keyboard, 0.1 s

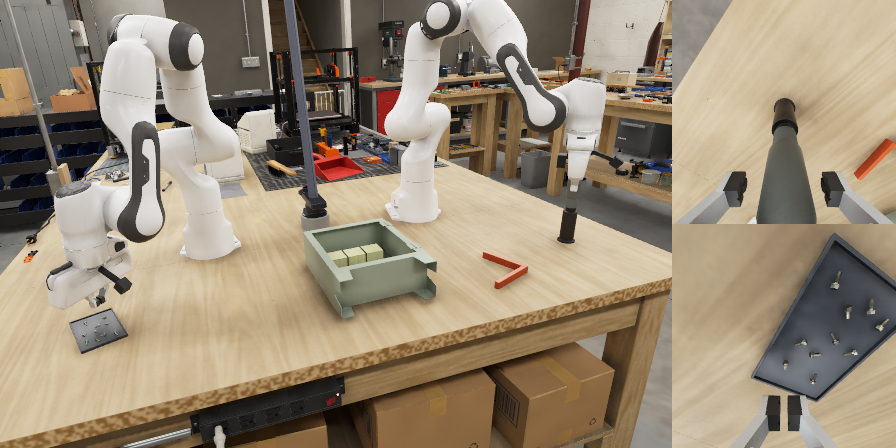R -592 528 912, -9 99 4, -39 0 -92, 6. L 666 401 1234, 0 100 0, -47 0 -88, 62. Camera 582, -2 37 93, 100 5 0

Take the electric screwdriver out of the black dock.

R> z2
